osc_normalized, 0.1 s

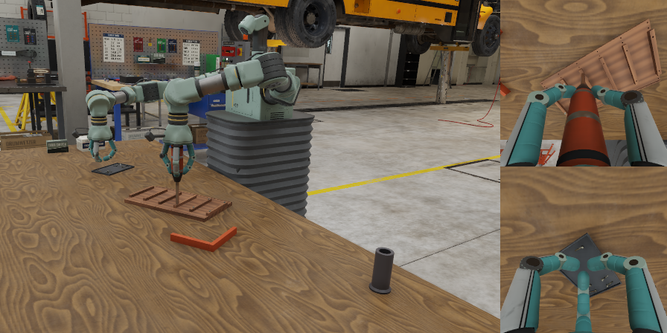R 641 -196 44, 0 0 -100, -56 -83 0, 14, tips 0 -15 132, 13 7 132, -13 7 132. L 548 334 129, 2 0 -100, 50 -86 1, 26, tips 0 21 145, 18 -10 145, -18 -10 145. Base. Camera 1074 1505 502, -54 -80 -27, -83 55 4

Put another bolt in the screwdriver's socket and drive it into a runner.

[0.000, 0.000, 0.000, 0.000, 0.000, 0.000, 0.80, 0.000, 0.000, 0.000, 0.000, 0.000, 0.000, 0.000, 0.000, 0.000, -0.005, 0.015, 0.003, -0.031, 0.001, 0.000, 0.85, 0.000, 0.000, 0.000, 0.000, 0.000, 0.000, 0.000, 0.000, 0.000, 0.000, 0.000, 0.000]
